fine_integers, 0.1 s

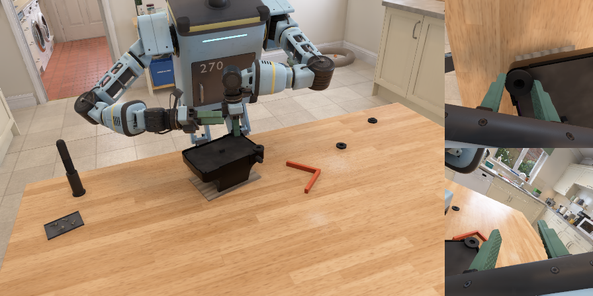R 449 -126 1046, 37 93 0, 65 -27 71, 56. L 302 -28 904, 1 1 -100, 99 -17 0, 39. Base. Camera 1404 -366 1550, -82 21 -53, 29 95 -7
44904,-12554,104552,-11234,-16998,-20048,5634,30183,-2804,90351,-23986,-20197,-210,3923,0,0,0

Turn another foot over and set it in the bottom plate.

44901,-12552,104556,-11224,-16995,-20046,5634,30066,-2647,90105,-23989,-20194,-213,33,-5,8,0
